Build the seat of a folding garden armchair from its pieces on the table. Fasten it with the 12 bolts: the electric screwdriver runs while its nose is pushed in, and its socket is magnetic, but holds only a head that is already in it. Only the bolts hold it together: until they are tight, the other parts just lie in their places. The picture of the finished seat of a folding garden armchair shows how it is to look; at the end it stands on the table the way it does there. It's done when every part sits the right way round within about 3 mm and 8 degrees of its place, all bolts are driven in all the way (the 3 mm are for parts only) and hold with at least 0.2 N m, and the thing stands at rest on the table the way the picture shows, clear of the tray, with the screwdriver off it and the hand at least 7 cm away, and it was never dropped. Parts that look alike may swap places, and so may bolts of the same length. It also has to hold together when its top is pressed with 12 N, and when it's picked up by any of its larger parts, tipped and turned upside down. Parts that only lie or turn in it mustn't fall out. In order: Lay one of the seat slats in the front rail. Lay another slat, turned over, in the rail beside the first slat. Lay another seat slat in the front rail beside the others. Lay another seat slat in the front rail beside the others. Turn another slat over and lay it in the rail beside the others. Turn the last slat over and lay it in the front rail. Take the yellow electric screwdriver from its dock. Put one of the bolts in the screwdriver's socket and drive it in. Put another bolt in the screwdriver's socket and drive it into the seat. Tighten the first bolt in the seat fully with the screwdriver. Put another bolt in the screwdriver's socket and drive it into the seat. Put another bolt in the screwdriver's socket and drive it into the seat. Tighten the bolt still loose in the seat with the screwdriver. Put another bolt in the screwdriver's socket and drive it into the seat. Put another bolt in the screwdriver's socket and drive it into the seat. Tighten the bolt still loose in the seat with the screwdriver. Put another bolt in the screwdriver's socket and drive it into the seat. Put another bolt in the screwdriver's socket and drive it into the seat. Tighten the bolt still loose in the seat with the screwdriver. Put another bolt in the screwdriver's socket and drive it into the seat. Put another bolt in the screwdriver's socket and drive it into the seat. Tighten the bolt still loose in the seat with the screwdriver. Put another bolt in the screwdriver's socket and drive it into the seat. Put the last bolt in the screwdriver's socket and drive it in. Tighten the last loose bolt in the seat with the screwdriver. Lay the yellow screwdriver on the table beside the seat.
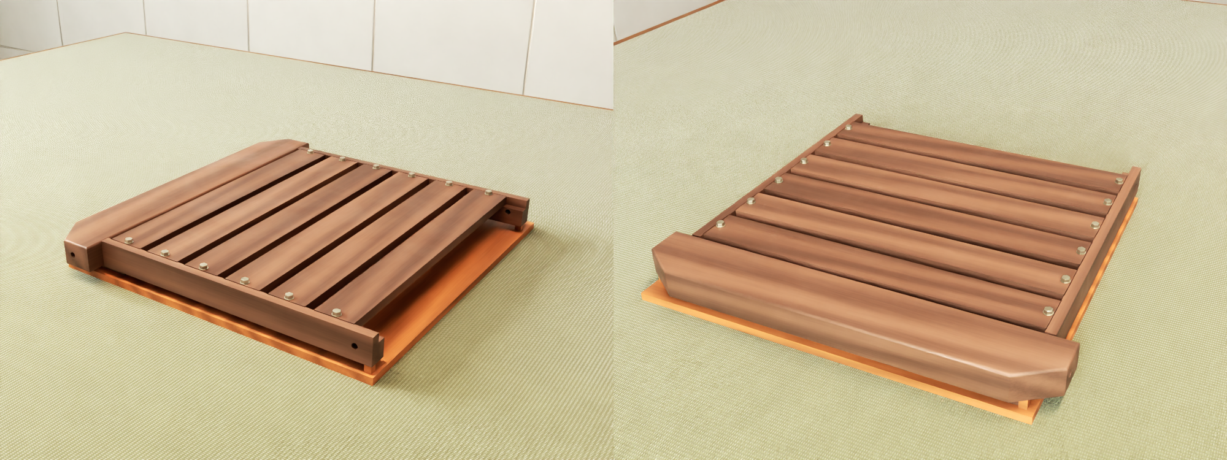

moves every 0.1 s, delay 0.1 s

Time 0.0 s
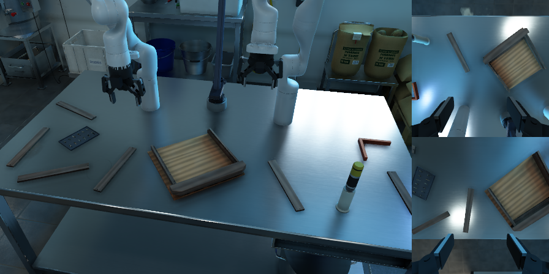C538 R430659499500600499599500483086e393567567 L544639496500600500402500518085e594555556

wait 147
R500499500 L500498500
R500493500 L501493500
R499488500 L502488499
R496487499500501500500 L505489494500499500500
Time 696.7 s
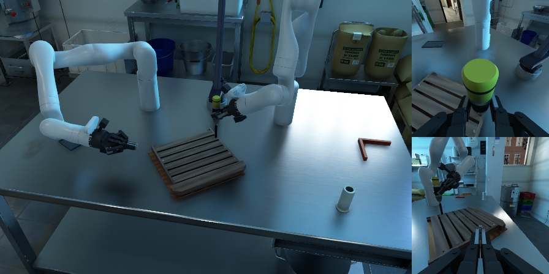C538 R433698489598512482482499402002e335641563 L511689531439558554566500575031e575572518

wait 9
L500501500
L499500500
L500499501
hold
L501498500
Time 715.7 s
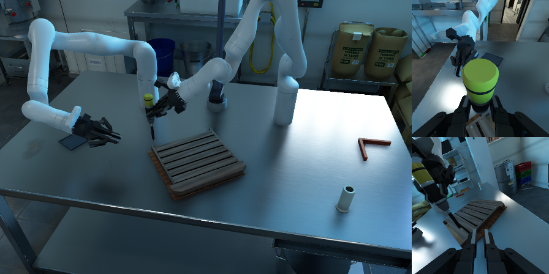C538 R416694496594530483471540413011e340618568 L448678511419558508510501599031e556571529

R491502511518505504500 L501517501
R491502510517506504500 L501510500
R491503509517506504500 L501505500
R490502509517507504500
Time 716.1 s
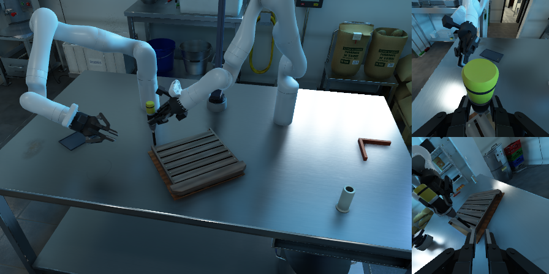C538 R411695500590539483461559429015e345608569 L449683511419558508510500599031e554573526

R492502509517507504500 L500500500
R491503508517507504500
R492502508516507504500
R491503509516508504500
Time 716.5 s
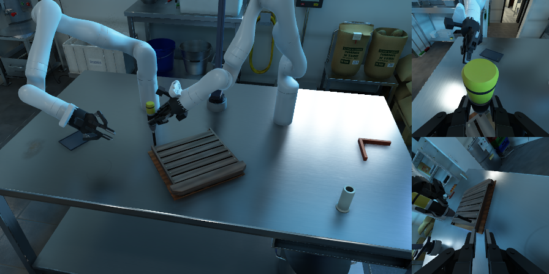C538 R408696504586548485451571450015e350600569 L449684511419558508510500599031e554573526

R492503510516509504500
R492503510516509504500
R492503509516509505500
R493504509515509505500
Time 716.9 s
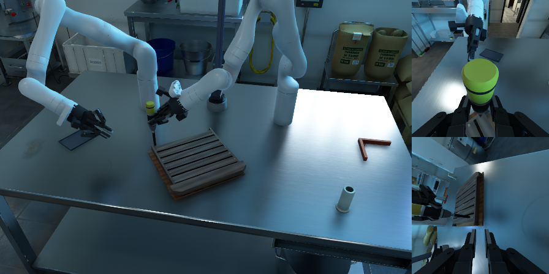C538 R404697508581556486442577475015e356593568 L449684511419558508510500599031e554573526

R493503509515510505500
R492503510515511505500
R494503509515511505500
R494504509514511504500
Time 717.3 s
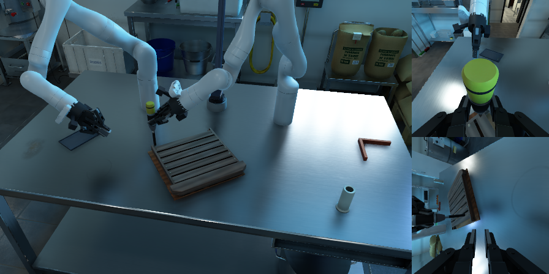C538 R401699512575565487435576502015e363586568 L449684511419558508510500599031e554573526

R493503509514511504500
R492502509514512505500
R494502509513512505500
R493503510513512505500
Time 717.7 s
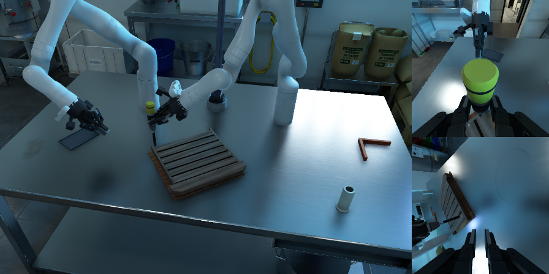C538 R398700516568572488433569528015e369581568 L449684511419558508510500599031e554573526

R493503509513512505500
R493502509513513505500
R493502509512513506500
R493502510512514506500
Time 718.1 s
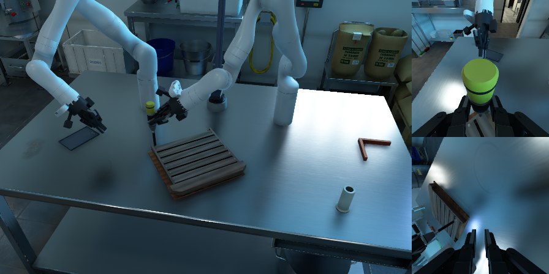C538 R395702519561579489436556552015e376576567 L449684511419558508510500599031e554573526

R494502510511514505500
R492503510511514505500
R493503510511514505500
R492503509510514506500
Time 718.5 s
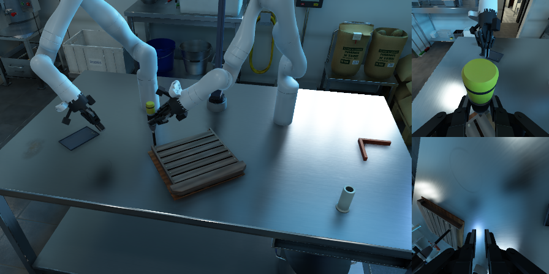C538 R392703524553584491446542573015e383572567 L449684511419558508510500599031e554573526

R492503508510515506500
R492503508510515506500
R493503509509515505500
R493503509509515506500
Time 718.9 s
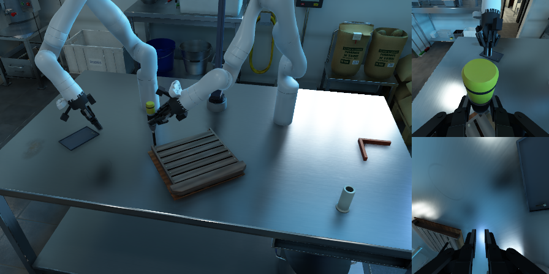C538 R389704527544589492461527588015e389569567 L449684511419558508510500599031e554573526

R492503510509516506500
R493503510508516506500
R492504511507516506500
R493503510507516506500
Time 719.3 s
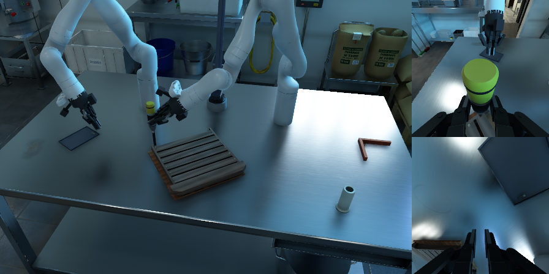C538 R385706532535594493482514597015e395567567 L449684511419558508510500599031e554573526

R492503510507516506500
R493504509507516506500
R492504509506516507500
R493505509506517507500
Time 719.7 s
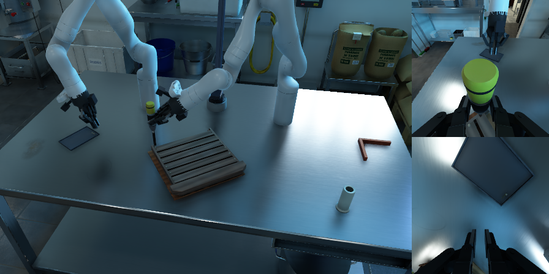C538 R382707536525597495506504600015e400565566 L449684511419558508510500599031e554573526

R491505510505517507500
R491505511505517506500
R490504512504517506500
R491505512504517507500
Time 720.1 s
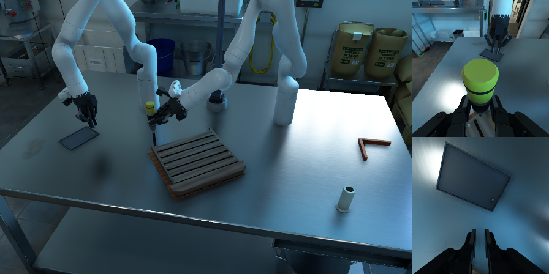C538 R378709540515599497531498595015e405565565 L449684511419558508510500599031e554573526

R491507511504517507500
R492509508503517507500
R493511507502516507500
R496511505502514506500
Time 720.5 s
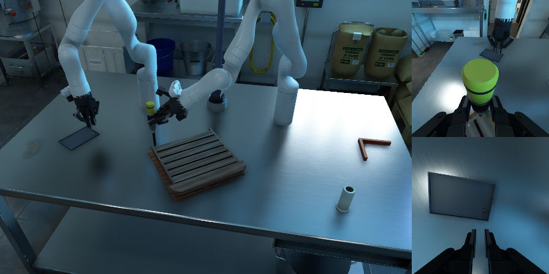C538 R374713544505600498554499584015e408565562 L449684511419558508510500599031e554573526

R498513504502510504500
R499516502501505502500
R500515501500502501500
R500510501
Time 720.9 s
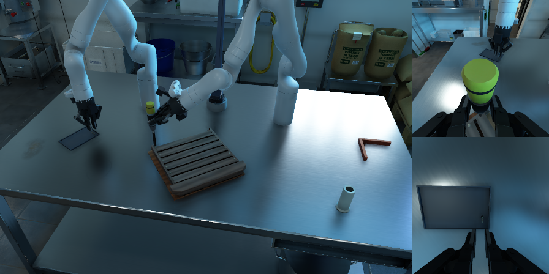C538 R374719545501600500562500579015e407568557 L449684511419558508510500599031e554573526

R500505501
hold
hold
hold
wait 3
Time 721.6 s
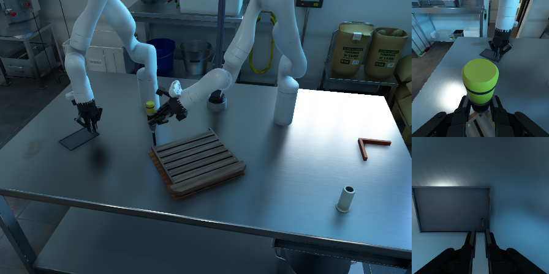C538 R374720546501600499562500579015e405569557 L449684511419558508510500599031e554573526

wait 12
R500501500 L501500500
R499504500
R498506501 L501501501
R498507501 L501502501
R499506501500499500500 L501503501
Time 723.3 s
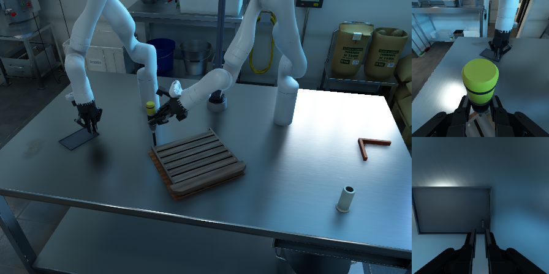C538 R373722546501600499562500579015e403570555 L449684511419558508510500599031e554574526

R500506502 L500503500
R500505501 L500503500
R500504500
R500503500 L500500501
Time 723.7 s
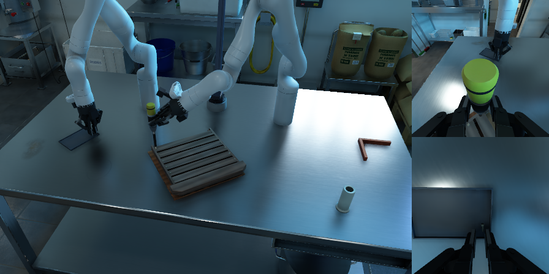C538 R373725546501600500561500579015e401571554 L449686512419558508510500599031e553574526

R500502501 L500500501
R500502501
L500500500
R500501500500500501494 L500500499
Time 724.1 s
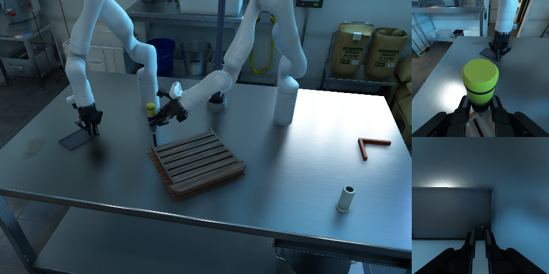C538 R373725546501600500561500579015e401571554 L449686512419558508510501599031e553574526

L501500498
L502501499
L503501500
R500502500 L502501501
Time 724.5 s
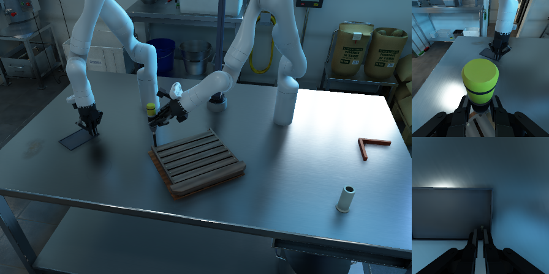C538 R373726546500600500561500579008e401572554 L449686511419558508510500599031e553574525

R500502500 L500501502
R500503500 L497500502
R500502500
L499499499
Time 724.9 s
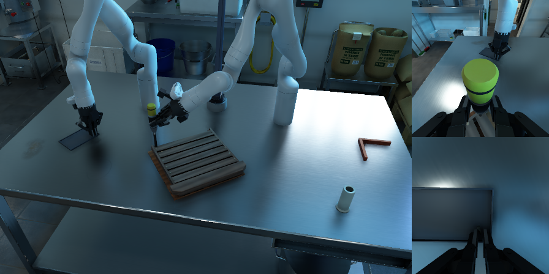C538 R373726546500600499561500579008e400572554 L449686512419558508510500599031e553574525

R500503500 L500499498
R500503500500500500495 L501499497
L502500499
hold
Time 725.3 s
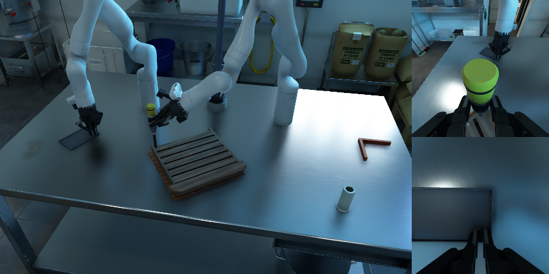C538 R373726546500600499561500579008e400572554 L449686511419558508510500599031e553575525

L500500502
R499503500500500500500
hold
hold
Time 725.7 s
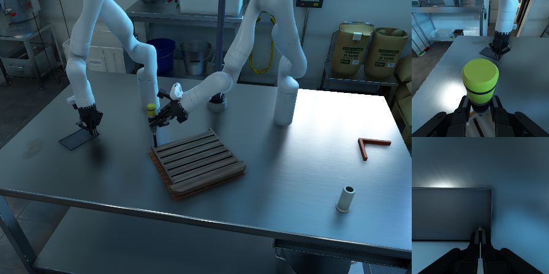C538 R373726546501600499561500579002e400572554 L449687512419558508510501599031e553575525

hold
hold
hold
hold
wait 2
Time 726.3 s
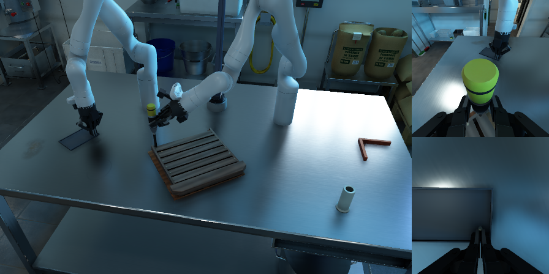C538 R373726546501600499561500579002e400572554 L449686512419558508510500599031e553575525

hold
hold
R499502500 L500500500
R500500500 L500501500
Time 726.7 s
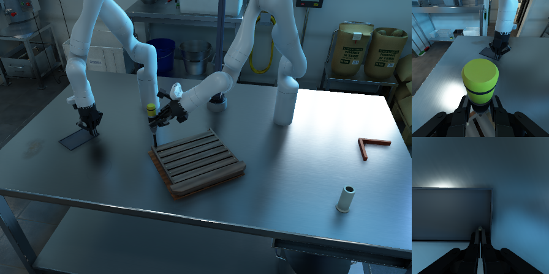C538 R373726546501600499561500579002e400572554 L449686512419558508510500599031e553575525

R500497500 L500503500
R499494500 L501503500
R499491499 L501502500
R500487499 L501502500
